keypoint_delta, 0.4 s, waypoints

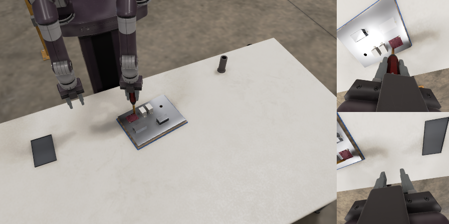R -391 1010 820, 1 100 0, -91 1 -42, 40. L -149 1042 887, -1 100 -1, -100 -1 6, 30. Base. Camera 1193, 1 79 61, 100 -2 0

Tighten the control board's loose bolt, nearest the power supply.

R501500500499501500499500500 L500503502511501497490500498 B500499500
